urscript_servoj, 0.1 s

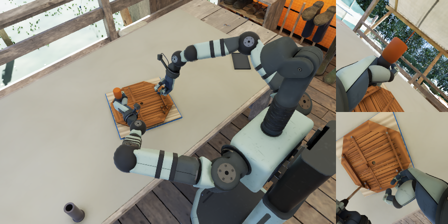R joints 122 6 51 75 26 -40 97, 571 78 140, 11 91 -40, 0 -40 -92, 6, tips 15 26 91, 15 53 92, 5 37 62, -8 34 55. L joints 112 43 27 101 -47 43 8, 654 205 174, 69 -73 6, -73 -69 -2, 0, tips 30 -53 86, 17 -31 58, 4 -30 57, -8 -28 51. Torso joints 583. Base. Camera -74 531 994, 48 -39 -79, -66 -75 -4
servoj([2.1359, 0.1057, 0.8939, 1.3062, 0.4475, -0.6975, 1.6909]) # right
rq_move(235) # right
set_thumb([0.015, 0.026, 0.091]) # right
set_index([0.015, 0.053, 0.092]) # right
set_middle([0.005, 0.037, 0.062]) # right
set_ring([-0.008, 0.034, 0.055]) # right
servoj([1.9483, 0.7521, 0.4791, 1.7602, -0.8145, 0.7427, 0.1382]) # left
rq_move(255) # left
set_thumb([0.030, -0.053, 0.086]) # left
set_index([0.017, -0.031, 0.058]) # left
set_middle([0.004, -0.030, 0.057]) # left
set_ring([-0.008, -0.028, 0.051]) # left
set_torso([0.583])
set_base([0.000, 0.000, 0.0000])

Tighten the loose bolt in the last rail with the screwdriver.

servoj([2.1351, 0.1044, 0.8934, 1.3025, 0.4474, -0.6999, 1.6905]) # right
rq_move(233) # right
servoj([1.9256, 0.7446, 0.4789, 1.7455, -0.8373, 0.7423, 0.1348]) # left
rq_move(253) # left
set_thumb([0.028, -0.055, 0.085]) # left
set_index([0.018, -0.039, 0.047]) # left
set_middle([0.004, -0.040, 0.048]) # left
set_ring([-0.009, -0.038, 0.045]) # left
set_base([0.000, 0.000, -0.0002])
